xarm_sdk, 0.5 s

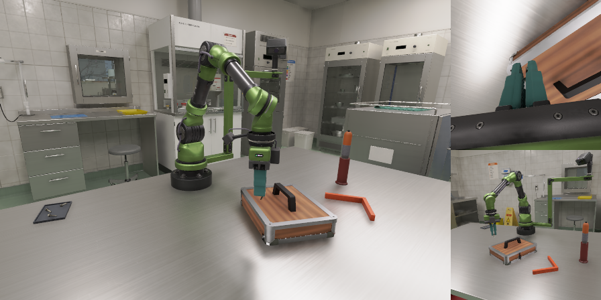R 425 -43 130, 0 3 -100, -63 78 2, 8. Camera 826 -476 386, -76 60 -25, 62 79 1
arm.set_servo_cartesian([424.6, -42.8, 130.0, 178.8, 1.1, -141.3])
arm.set_gripper_position(76)

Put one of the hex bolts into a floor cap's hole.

arm.set_servo_cartesian([496.5, 48.9, 121.6, 179.2, 13.2, -140.4])
arm.set_gripper_position(55)
